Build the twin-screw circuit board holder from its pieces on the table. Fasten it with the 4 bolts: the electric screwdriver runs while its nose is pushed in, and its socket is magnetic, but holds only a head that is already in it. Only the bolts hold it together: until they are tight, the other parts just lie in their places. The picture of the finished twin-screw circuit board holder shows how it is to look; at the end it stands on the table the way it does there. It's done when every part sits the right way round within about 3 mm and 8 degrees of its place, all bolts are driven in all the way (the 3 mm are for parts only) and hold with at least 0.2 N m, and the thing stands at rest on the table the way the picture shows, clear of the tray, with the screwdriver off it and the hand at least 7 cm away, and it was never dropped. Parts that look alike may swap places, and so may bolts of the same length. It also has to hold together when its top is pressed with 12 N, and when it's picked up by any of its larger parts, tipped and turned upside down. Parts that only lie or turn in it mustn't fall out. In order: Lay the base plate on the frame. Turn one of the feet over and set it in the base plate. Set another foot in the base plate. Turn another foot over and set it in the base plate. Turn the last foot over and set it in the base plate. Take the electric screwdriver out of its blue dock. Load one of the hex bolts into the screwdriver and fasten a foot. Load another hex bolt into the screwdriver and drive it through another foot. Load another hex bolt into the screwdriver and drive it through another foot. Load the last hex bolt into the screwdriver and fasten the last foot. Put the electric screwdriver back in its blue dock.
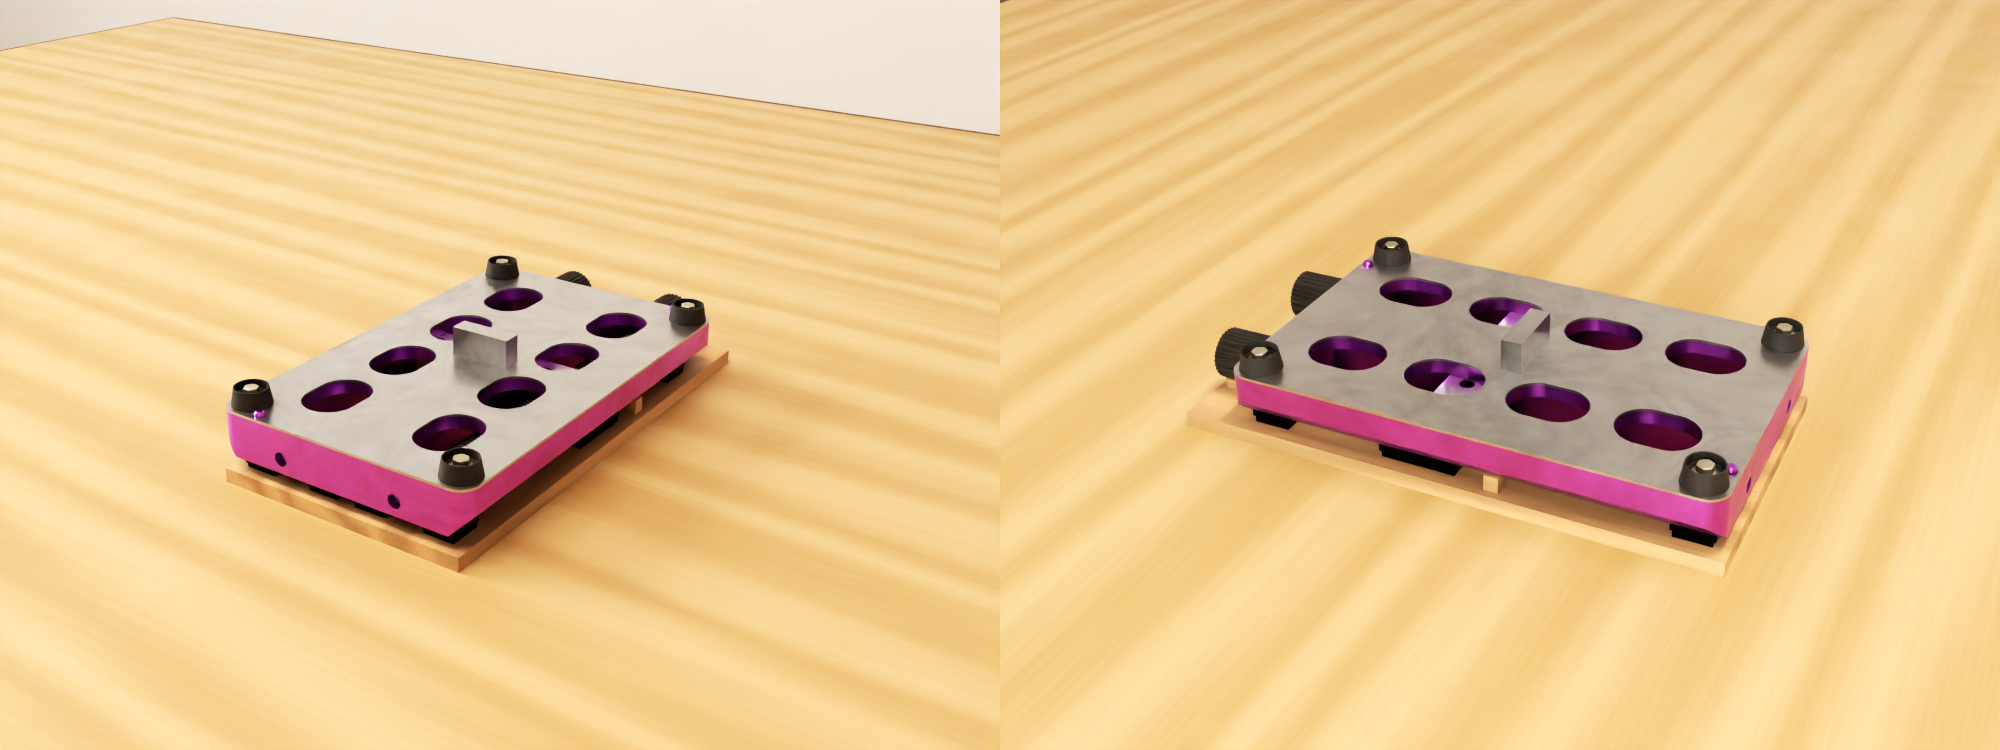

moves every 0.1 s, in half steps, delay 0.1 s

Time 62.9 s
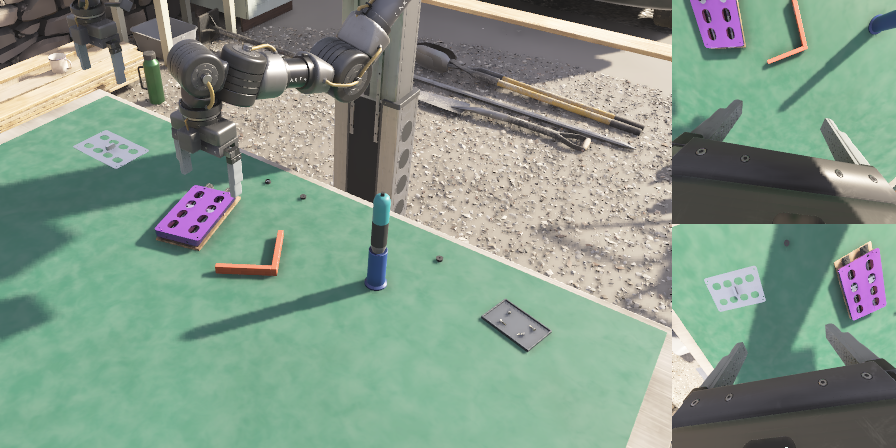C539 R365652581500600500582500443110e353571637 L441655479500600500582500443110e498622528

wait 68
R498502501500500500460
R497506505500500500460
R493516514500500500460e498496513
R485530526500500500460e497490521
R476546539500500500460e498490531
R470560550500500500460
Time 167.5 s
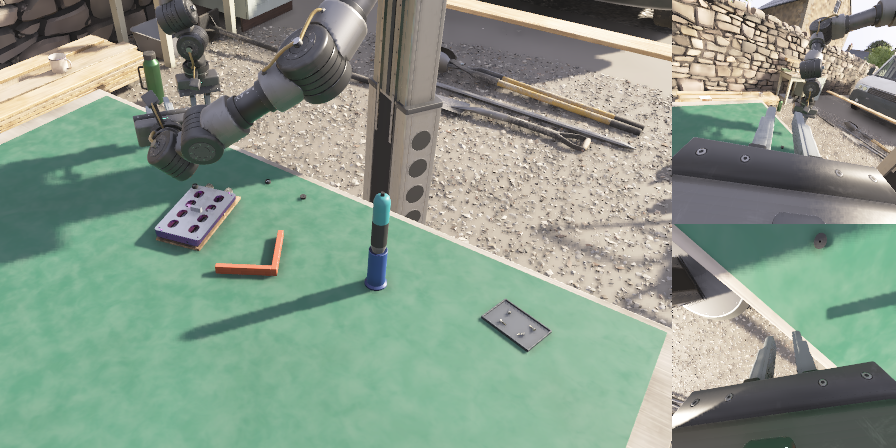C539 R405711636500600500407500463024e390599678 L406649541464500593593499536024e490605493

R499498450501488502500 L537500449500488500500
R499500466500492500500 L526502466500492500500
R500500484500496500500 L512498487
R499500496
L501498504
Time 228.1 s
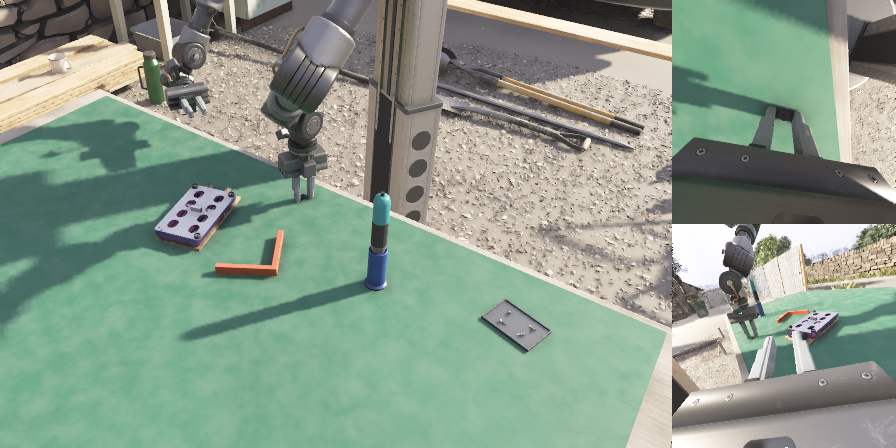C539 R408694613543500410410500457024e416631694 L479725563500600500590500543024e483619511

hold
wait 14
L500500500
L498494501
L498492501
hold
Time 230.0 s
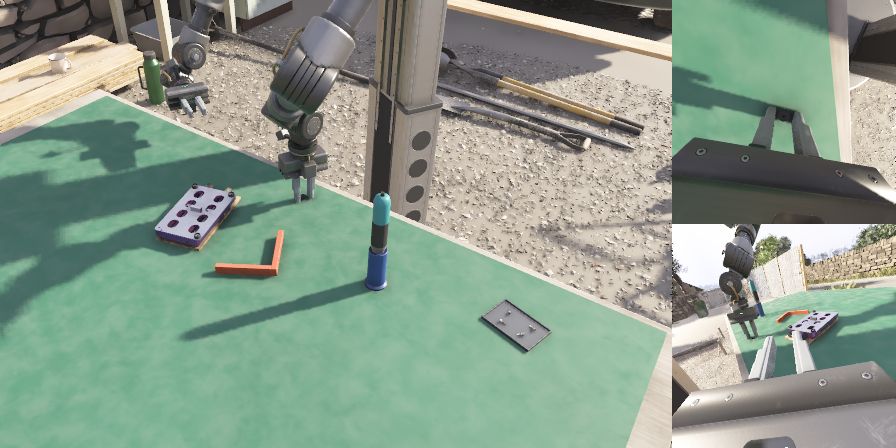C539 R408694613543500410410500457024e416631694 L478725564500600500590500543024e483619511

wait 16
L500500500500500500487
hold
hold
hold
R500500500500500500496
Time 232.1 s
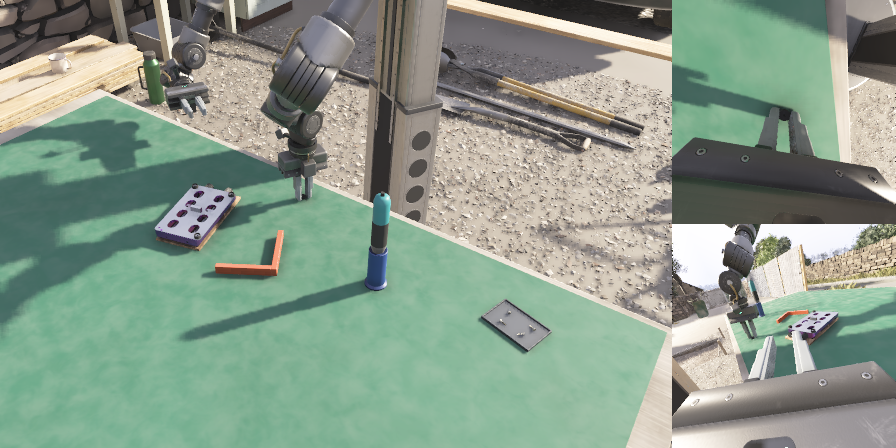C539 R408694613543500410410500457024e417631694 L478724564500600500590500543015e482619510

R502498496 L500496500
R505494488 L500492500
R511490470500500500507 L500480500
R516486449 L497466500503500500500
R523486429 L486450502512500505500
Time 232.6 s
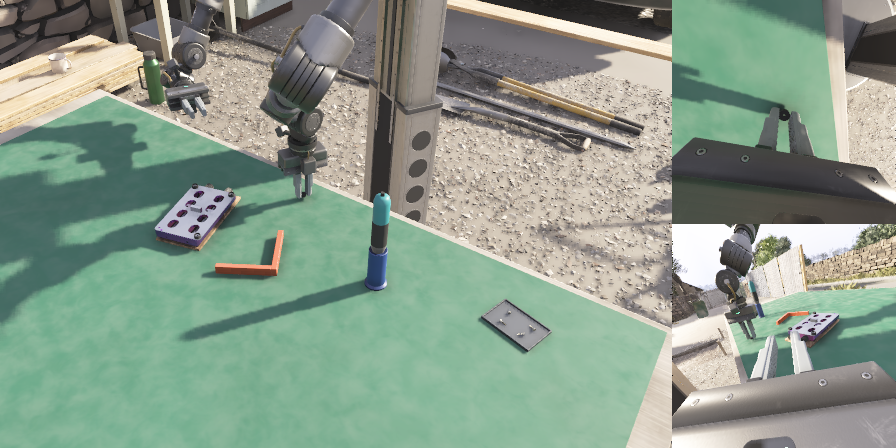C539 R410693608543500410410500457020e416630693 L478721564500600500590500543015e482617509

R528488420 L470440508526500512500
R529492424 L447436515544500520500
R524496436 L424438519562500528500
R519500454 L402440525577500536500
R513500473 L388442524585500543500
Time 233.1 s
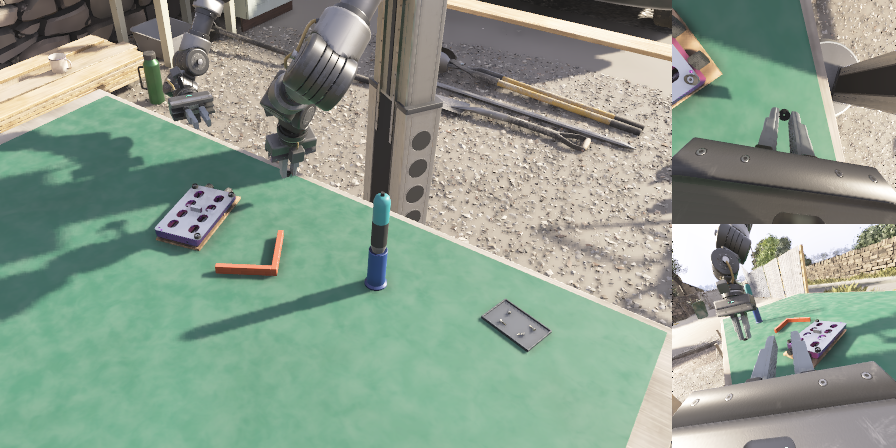C539 R416691591543500410410500457020e416632685 L464706568483591538590498543015e495607492

R505500488 L381444522589500544500
R502500496 L378448519590498546500
L381454516588498543500
L386460515585498543500
L399468522573500538500
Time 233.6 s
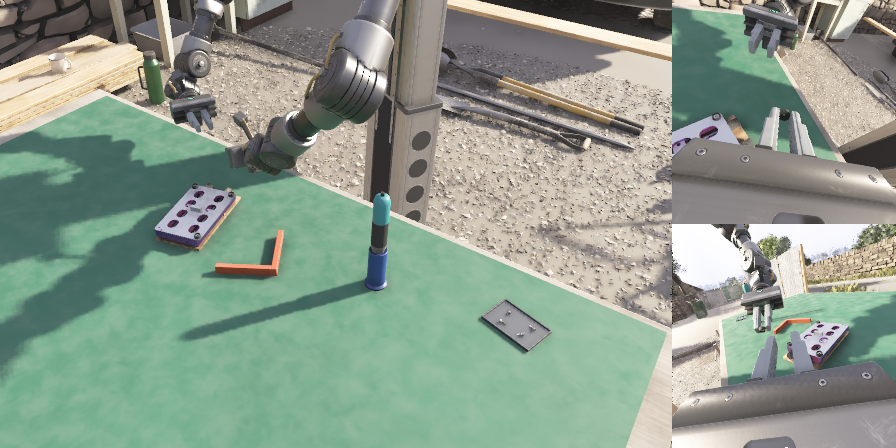C539 R417691590543500410410500457020e417632684 L438695572461540583590499543015e502614493

L416478531558500529500
L438486541537498518500
L457494545521498508500
L475498541508498503500
L484500530
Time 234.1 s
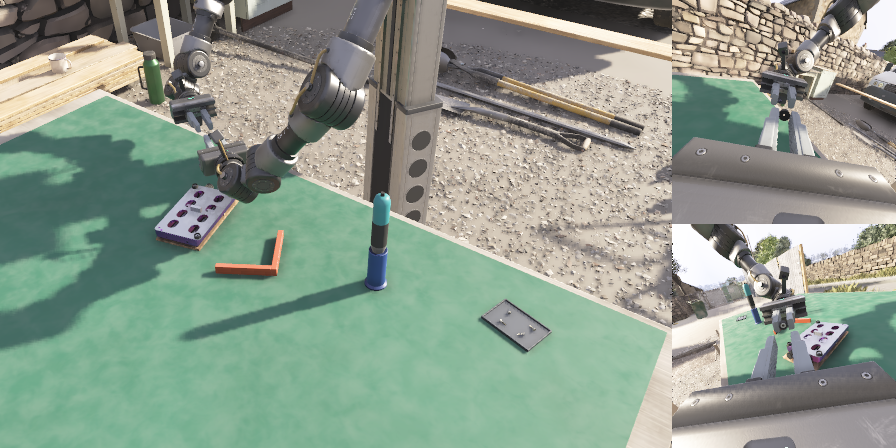C539 R417691590543500410410500457020e416632684 L421691581457500590590499543015e494632519

L493500517
L497500505
hold
hold
hold
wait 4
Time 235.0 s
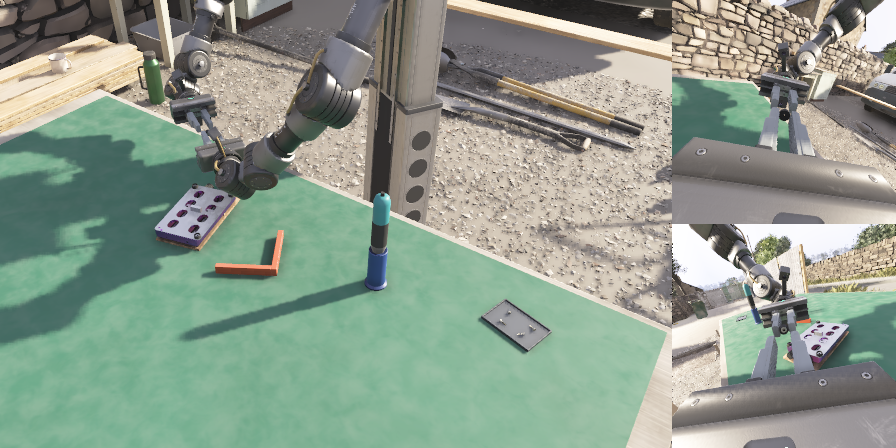C539 R417691590543500410410500457020e417632684 L420691583457500590590499543015e493633520

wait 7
R502500496
R505500493
R507498486
R510498481
R513500475
R513502475
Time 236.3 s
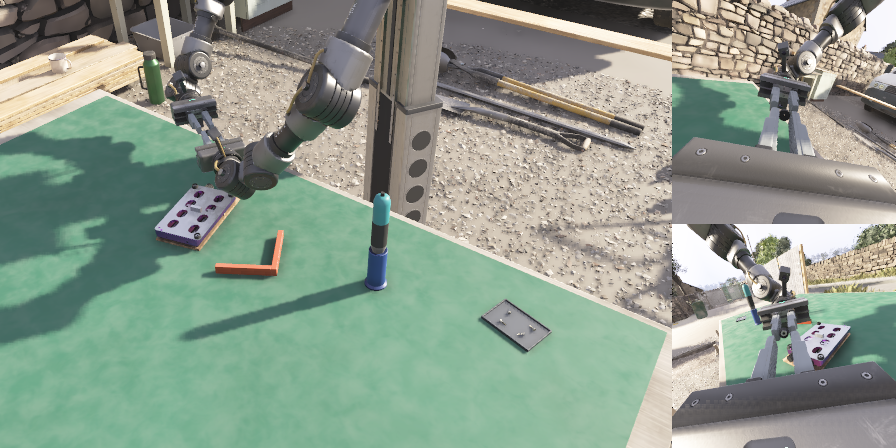C539 R418691587543500410410500457020e417632682 L420691583457500590590499543015e493633520

R510500481
R507500486
R503500492
hold
hold
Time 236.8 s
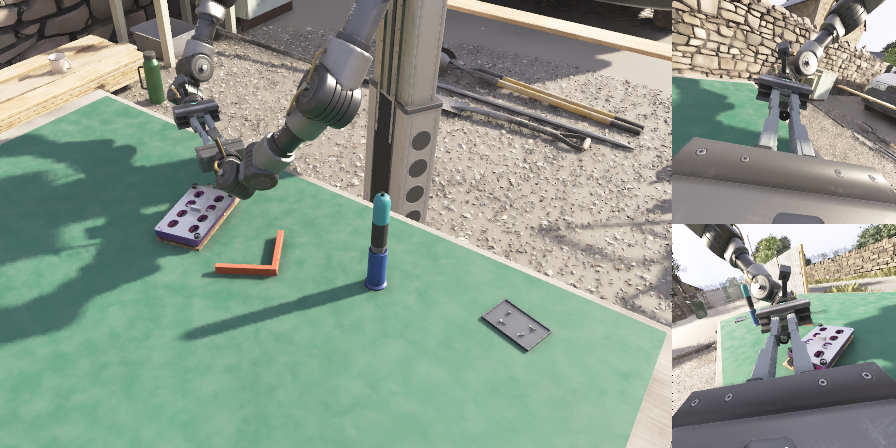C539 R420691583543500410410500457020e418633679 L420691583457500590590499543015e493633520

R502500499500500500491
hold
hold
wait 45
L500500503500500500514
L500500503500500500509
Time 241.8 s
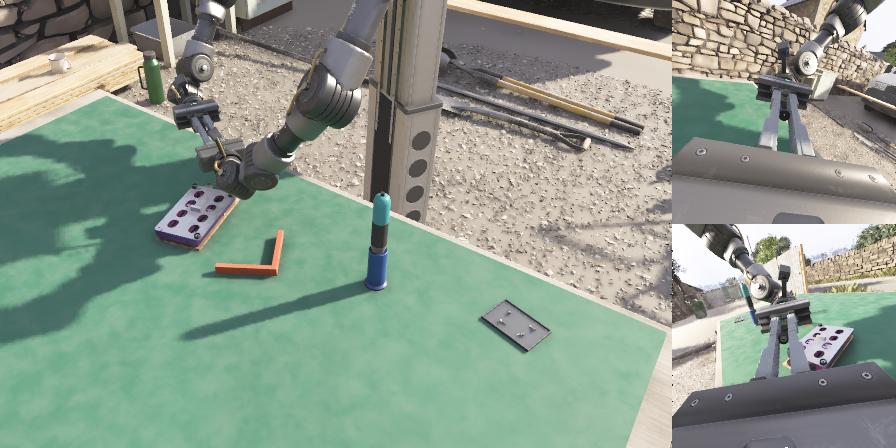C539 R420691583543500410410500457014e418633679 L420691583457500590590499543015e493633520

hold
L498498501
hold
L500498497
L502500493
R500500503 L508500479
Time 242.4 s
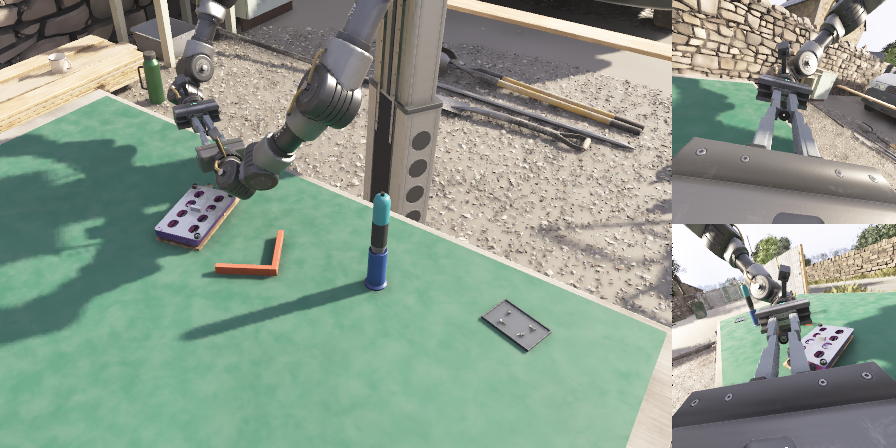C539 R420691583543500410410500457014e418633679 L420691583457500590590499543024e494633520

R495500507 L517500464
R495496510 L526498445
R495490510 L533494431
R496474511 L535482427
R497456508 L531464436
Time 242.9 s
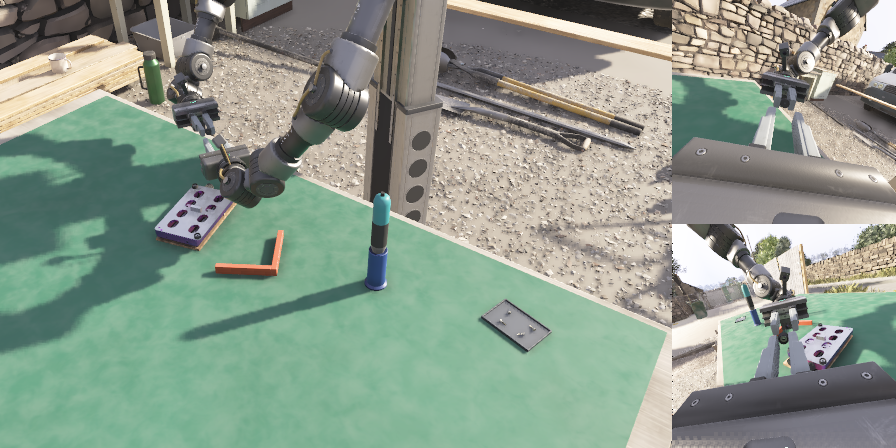C539 R419690584543500410410500457014e417632681 L425690573457500590590499543024e497631514

R498430507 L523438453
R498410504 L515416474
R500394503e459452565 L506396489
R500390500 L505388496
R503388500 L502384499
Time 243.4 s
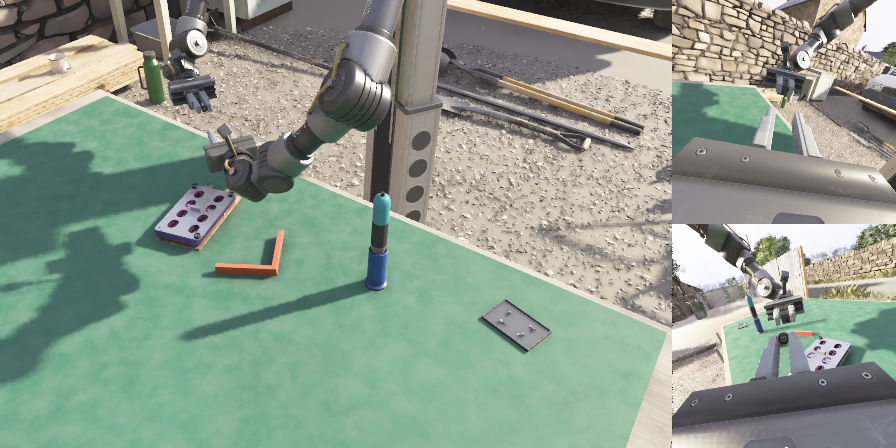C539 R419670585543500410410500457014e407621697 L429672563457501590590499543024e507616493

R501390502 L502384499
R500398500 L503390500
R500410500 L503402500
R500432500 L501426502
R500450500 L500450500
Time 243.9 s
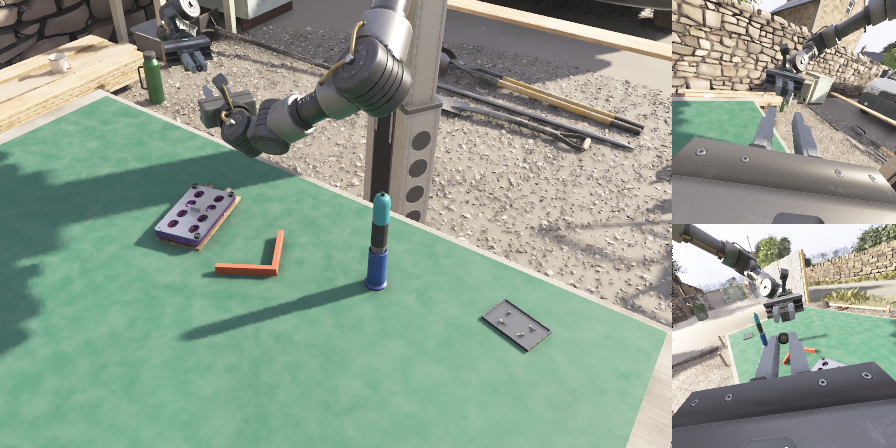C539 R419648585543500410410500457014e401612704 L430648563457501590590499543024e511604484

R500476500 L500474500
R500488500
hold
R500500500
hold
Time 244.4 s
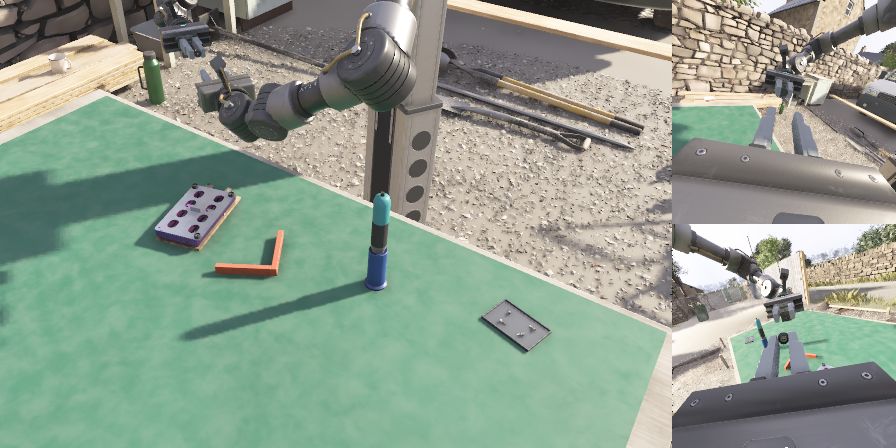C539 R419641585543500410410500457014e400609706 L430641563457500590590499543024e513601481

hold
B500500502
R502500496 L503498497 B500500506
R505498490500498500500 L506498492500498500500 B500500513
R508498482500496500500 L512500484500494500500 B500500520
R512500477500494500500 L517500480501494502500 B500500527
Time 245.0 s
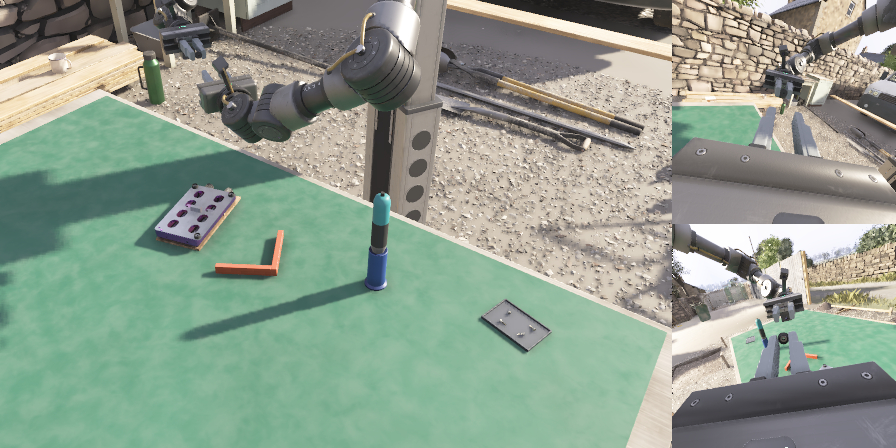C539 R421641582546500411411500454014e397610700 L432641560454500589589499546024e519600481

R513500475500494500500 L518500479501494502500 B500500532
R513500478500494500500 L518498481500494500500 B500500537
R511498482501494502500 L515500484500494500500 B500500543
R512500484501494502500 L517500486500494500500 B500500549
R514498483500494500500 L518500487500494500500 B500500554
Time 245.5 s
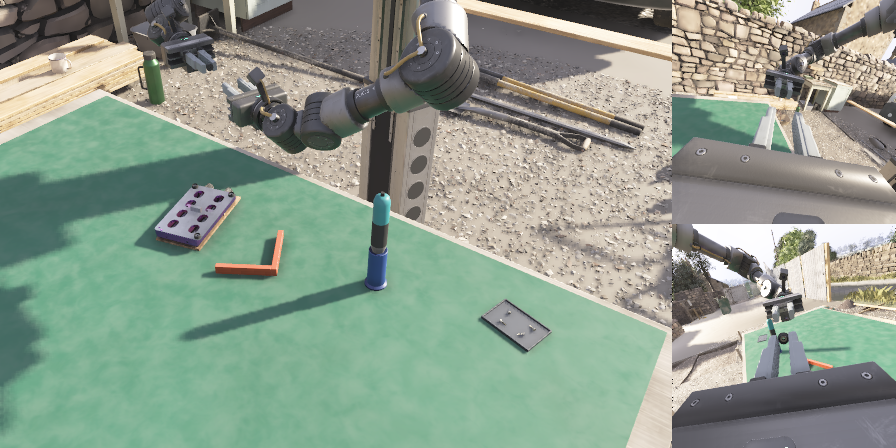C539 R430641566560500420420500440014e390610682 L445641546440500580580499560024e540600481

R515500484500494500500 L518498487500494500500 B500500559
R514500485500494500500 L518500487500494500500 B500500563
R515500487 L516500488 B500500568
R514500488500496500500 L518500493500496500500 B500500572
R515498490500496500500 L516498494498496501500 B500500576
